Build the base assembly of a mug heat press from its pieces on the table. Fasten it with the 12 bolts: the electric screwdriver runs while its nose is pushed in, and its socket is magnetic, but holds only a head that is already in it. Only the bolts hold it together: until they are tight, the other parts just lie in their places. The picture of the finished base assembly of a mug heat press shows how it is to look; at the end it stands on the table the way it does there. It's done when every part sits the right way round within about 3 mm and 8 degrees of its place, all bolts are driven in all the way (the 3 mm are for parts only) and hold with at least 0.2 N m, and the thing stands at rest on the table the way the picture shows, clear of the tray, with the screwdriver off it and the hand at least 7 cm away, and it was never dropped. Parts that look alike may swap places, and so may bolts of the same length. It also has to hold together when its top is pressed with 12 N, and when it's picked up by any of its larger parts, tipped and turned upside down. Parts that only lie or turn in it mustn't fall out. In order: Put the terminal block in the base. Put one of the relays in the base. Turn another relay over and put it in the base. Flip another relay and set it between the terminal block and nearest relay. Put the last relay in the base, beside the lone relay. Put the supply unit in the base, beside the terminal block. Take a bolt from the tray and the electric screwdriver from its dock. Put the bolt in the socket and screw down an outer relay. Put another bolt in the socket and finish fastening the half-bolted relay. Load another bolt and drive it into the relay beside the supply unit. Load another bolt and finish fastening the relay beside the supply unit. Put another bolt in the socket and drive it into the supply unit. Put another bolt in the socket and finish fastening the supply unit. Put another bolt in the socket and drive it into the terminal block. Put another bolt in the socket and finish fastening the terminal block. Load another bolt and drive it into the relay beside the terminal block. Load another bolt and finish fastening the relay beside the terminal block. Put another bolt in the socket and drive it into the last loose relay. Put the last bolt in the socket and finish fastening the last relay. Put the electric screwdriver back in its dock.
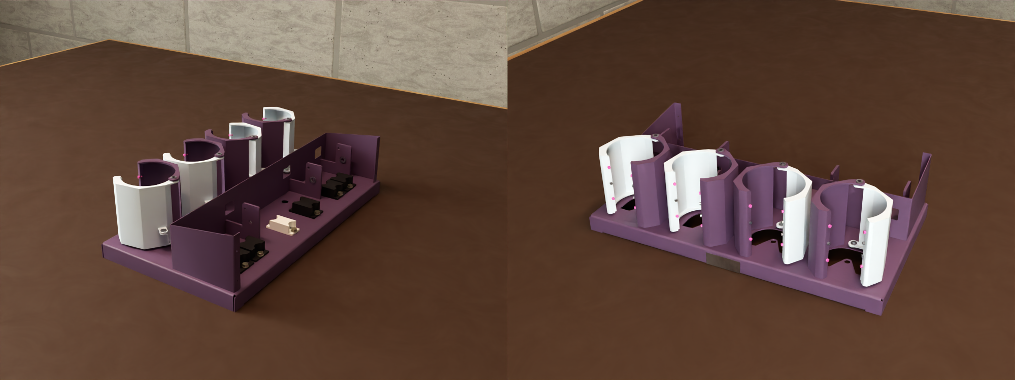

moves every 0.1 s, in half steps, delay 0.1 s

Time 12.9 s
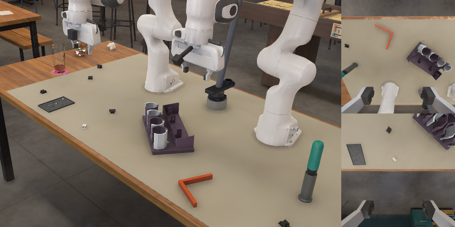C527 R421628637499600500572500430080e482556738 L528621566500600500428500570080e626552635

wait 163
R500506500500500500460 L503504498
R499518503500498500500 L507514493
R496540505500492500500 L516534483
R494568509500486500500 L527558472
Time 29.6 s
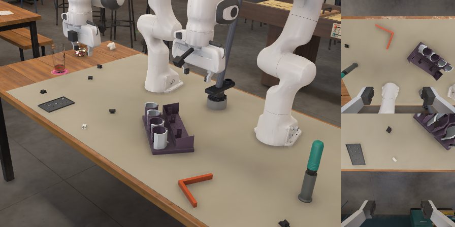C527 R421630637499600499572500431067e482556738 L529623565500600500428500570080e626552635

R493592511500480500500 L538576462
R491604512500472500500 L544586457
R493608511500466500500 L545590455
R496610512500462500500 L545592458
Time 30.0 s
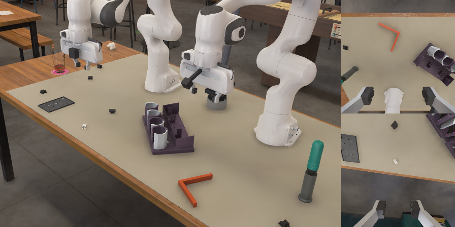C527 R419650639500600500583500445040e479557735 L537640557500600501429500570080e625552632

R496608512498460501500 L545588458
R495606510498458501500 L544582461
R495606510498460501500 L537566465
R493606511498464501500 L525548475
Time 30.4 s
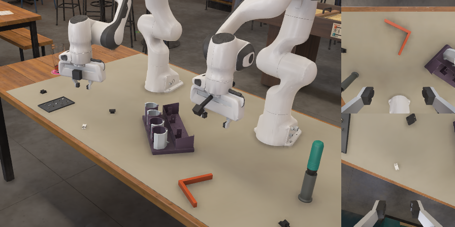C527 R418672641500600500596500473040e474561728 L547658548500600501429499570080e620552627

R491604512500468500500 L515528486
R493600511500474500500
R496586509498482501500
R497560507498490501500
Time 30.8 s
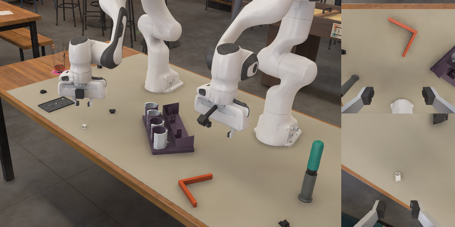C527 R416694644500600500600500494040e465567720 L549663546500600500428500570080e618553623

R498532504 L500500500
R498512501500498500500
hold
hold
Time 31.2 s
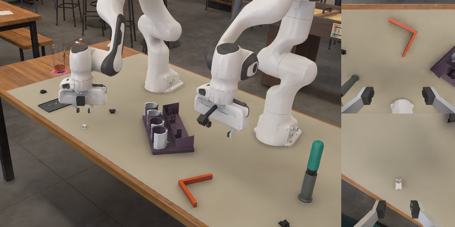C527 R416700644500600500600500498040e462571717 L549663546500600500428500570080e618553623

R500500500
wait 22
R500502500500500500489
R500510500
R502522499500502500500
R503540501
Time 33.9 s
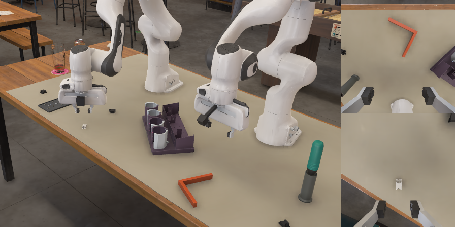C527 R416701644500600500600500498033e462571716 L549663546500600500428500570080e618553623

R500548500500502500500
R498540501
R500524500498502501500
hold
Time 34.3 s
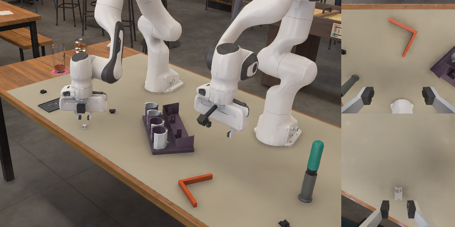C527 R416710644500600500600500497029e459576712 L549663546500600500428500570080e618553623

R500504500
R499500498
hold
hold
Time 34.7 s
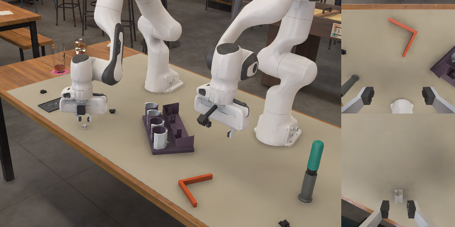C527 R416711644500600499600500496029e458577712 L549663546500600500428500570080e618553623

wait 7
R500508500
R502516499
R503520501
R500520500
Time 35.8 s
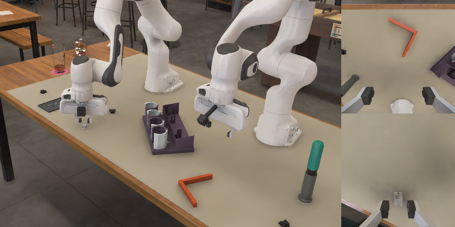C527 R416713644500600499600500496029e458578711 L549663546500600500428500570080e618553623

R500516500
R500510500
hold
R500502500
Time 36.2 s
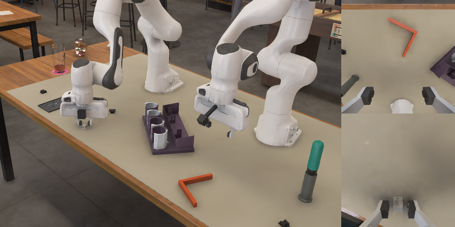C527 R416716644500600499600500496029e457580709 L549663546500600500428500570080e618553623

R500502500500500500481
hold
R500498500
hold
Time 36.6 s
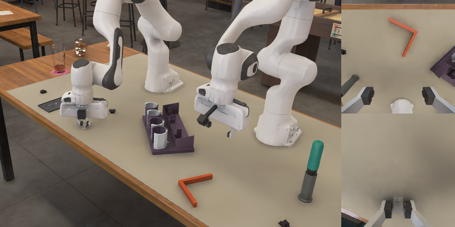C527 R416716644500600499600500496015e457580709 L549663546500600500428500570080e618553623

R500500500500500500494
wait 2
R500500500500500500504
R500498500
R500490500
R500478500
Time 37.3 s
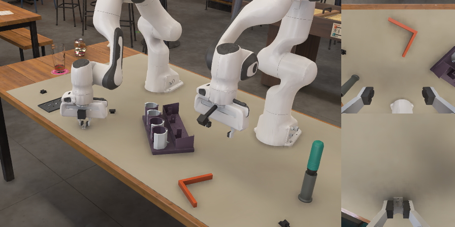C527 R416716644500600499600500496014e457580709 L549663546500600500428500570080e618553623

R500470500
R500472500
R500482500
R500494500
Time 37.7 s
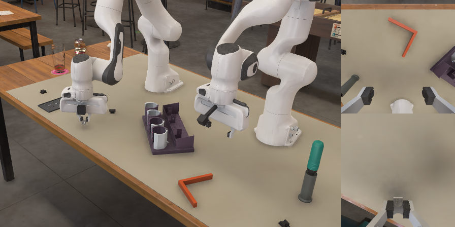C527 R416710644500600499600500496014e458577712 L549663546500600500428500570080e618553623

hold
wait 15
R500498500 L502500499500500500460
R502488499500502500500 L509506492500502500500
R506474499500504500500 L519512481500504500500
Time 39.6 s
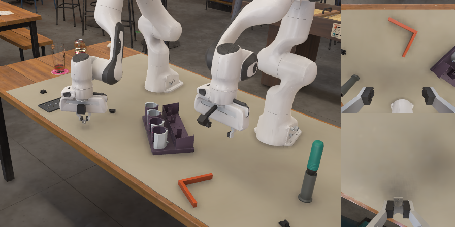C527 R416709644500600499600500496014e459576713 L550663545500600500429500570069e618553623

R528458497500510500500 L537524465500512500500
R554446492500514500500 L554534450500520500500
R573436488500520500500 L566544440500528500500
R579436491502526499500 L572546437500534500500
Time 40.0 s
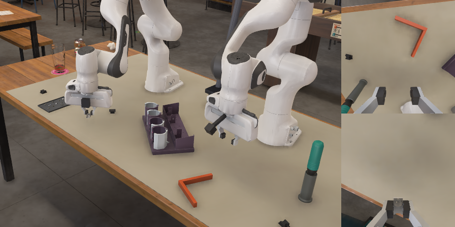C527 R424700643499600499599501487014e464571716 L558669537500600501437500578040e616553620

R586442491502532499500 L574548433500540500500
R594452489502536499500 L571548432498546501500
R599466486502540499500 L569550434498548501500
R604478482502540499500 L568550432497548499500
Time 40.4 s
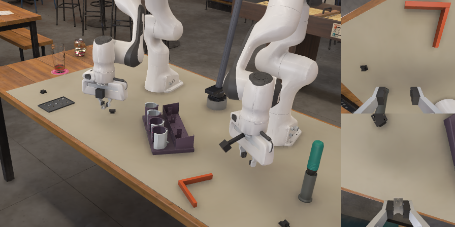C527 R445688640499600499591500459014e478562723 L575680521499600501469499595040e610557607

R607488483502542499500 L568550432499548498500
R608492485500542500500 L571550432499548498500
R606496489499542498500 L572548434498544501500
R605498487499542498500 L569548436498538501500
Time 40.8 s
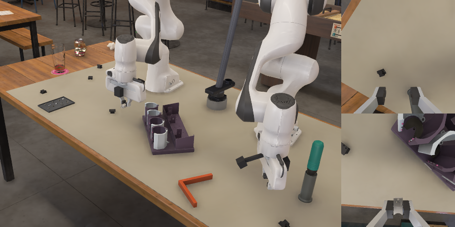C527 R465686638499600499576500435014e484560724 L589689509500600501500499600040e607562597

R603500488502542499500 L564544437497532499500
R605500487502540499500 L560540442499526498500
R605500484499538498500 L546528453498516501500
R605500484499536498500 L530518469498508501500
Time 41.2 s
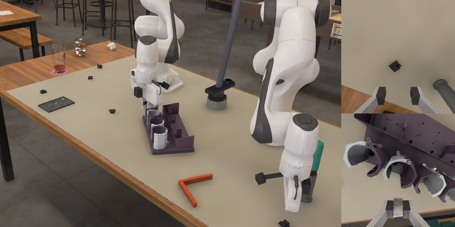C527 R488686635499600499552500415014e490560724 L602698496500600501523499597040e608569584

R605500484500534500500 L514508484
R607498483500532500500
R608498488499526498500
R602500491499522498500
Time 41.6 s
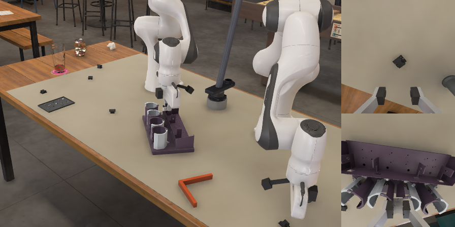C527 R511686631499600500529500404014e495561721 L605700494500600500525500597040e609572581

R581514490499516498500
R557534490500508500500
R528542497
R512534500499500498500
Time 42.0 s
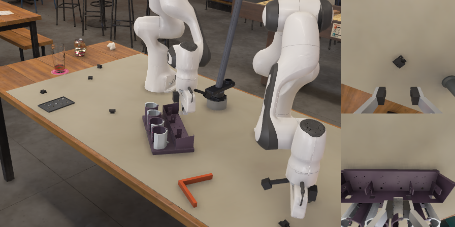C527 R526690630500600500519500402014e500564716 L605700494500600500525500597040e609572581

R500520500
hold
hold
hold
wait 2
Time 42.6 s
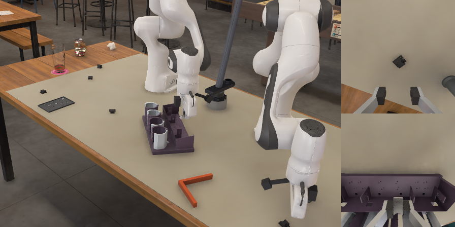C527 R527694630500600499519499402014e500566713 L605700494500600500525500597040e609572581

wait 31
R497506499 L500502500500494500496
R496516500 L498504501500486500500
R494530501 L497506502500470500500
R491538501 L496508505500452500500
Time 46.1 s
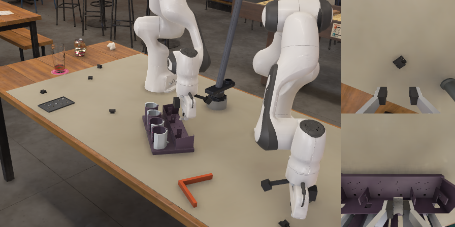C527 R526696630500600499519499402014e500566712 L604700494500600500517500598036e609572581

R488544500 L498508504500438500500
R491544501 L496508505500430500500
R494540501501500502500 L497508502500426500500
R496532500 L495508503500424500500
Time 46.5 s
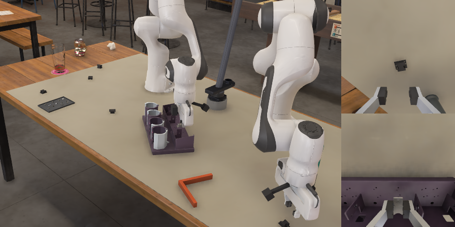C527 R524705630500600499519499402014e500570707 L604702495500600500470500595036e605573581

R494526499 L497506502500424500500
R497522499 L497506502502424499500
R499514498 L499506503502424499500
L498506504500426500500e470508505
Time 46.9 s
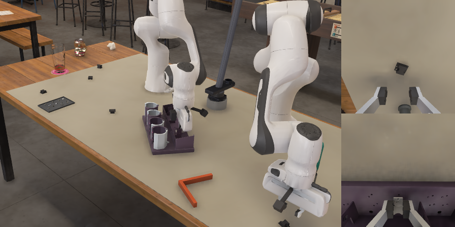C527 R523711630500600500519500402014e501574702 L603704495500600500419499558036e600574581

L497506502500426500500
L495508503500426500500
L497508502499424498500
L496508505502424499500
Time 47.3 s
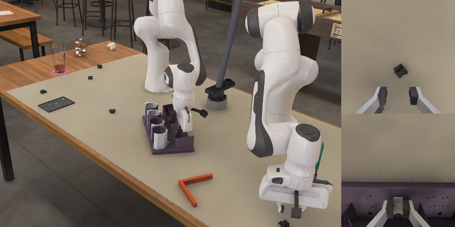C527 R523711629500600500519500402014e501574702 L603705495499600500401499512036e595576582

L494510506502428499500
L494512506500436500500
L489518509500454500500
L490522511500478500500
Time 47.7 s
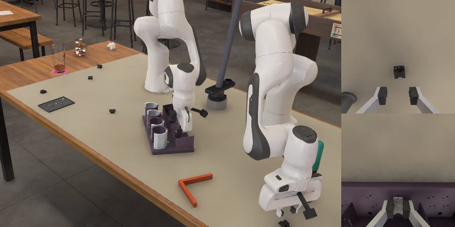C527 R523711630500600500519500402014e501574702 L601707497500600500408500462036e590578582

L489518509
L496510505
L498502501
hold
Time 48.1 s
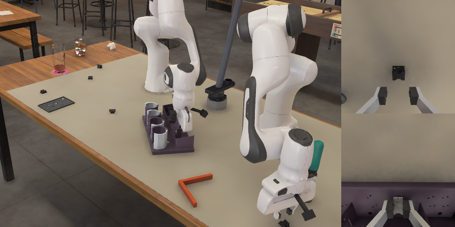C527 R523711629500600500519500402014e501574702 L600710498500600500410500457036e589580582

hold
hold
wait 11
R500502500 L500504500
R503502501 L502514499
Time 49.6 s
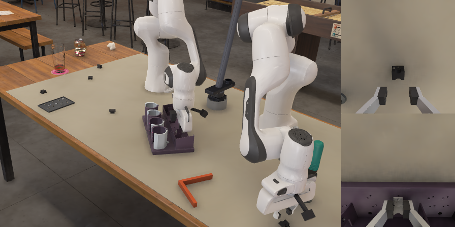C527 R523711629500600500519500402014e501574702 L600710498499600500410500457036e589580582

R503504501 L502522499
R502504499 L502522499
R500506500 L499516498
L499512498
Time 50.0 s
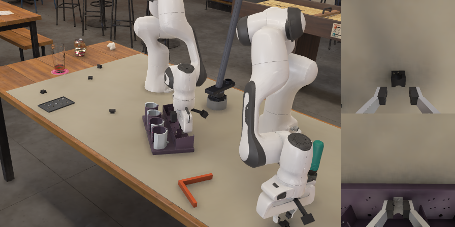C527 R524712629500600500519500402014e501575702 L600714498500600500410500457036e588582580

L499508498
hold
hold
L500500500500498500481
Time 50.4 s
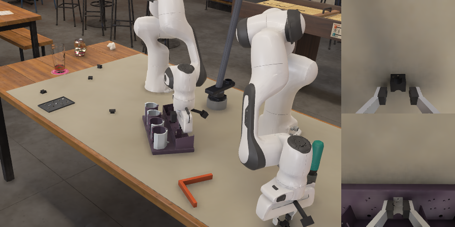C527 R524712629500600500519500402014e501575702 L600716498500600500410500457036e588583578

hold
hold
hold
hold
L500500500500502500492
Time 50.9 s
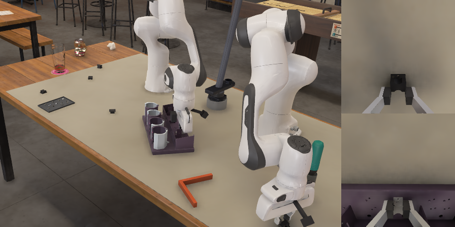C527 R524712629500600500519500402014e501575702 L600716498500600500410500457023e588583578

L500498500
L499488498
L499478498
L499472498
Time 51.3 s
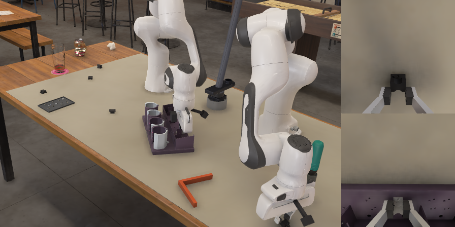C527 R524712629500600500519500402014e501575702 L600714497500600500410500457023e588583579

L500474500
L500482500
hold
hold
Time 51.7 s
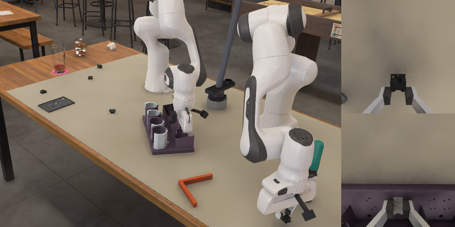C527 R524712629500600500519500402014e501575702 L600709497499600500410500457023e589579581

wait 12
R500500500500500500514
R500500500500500500509
hold
hold
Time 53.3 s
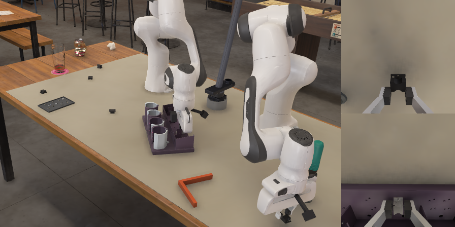C527 R524712630500600500519500402026e501575702 L600710497500600500410500457023e589580581

hold
hold
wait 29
R500494500 L501494502
R500484500 L499482503
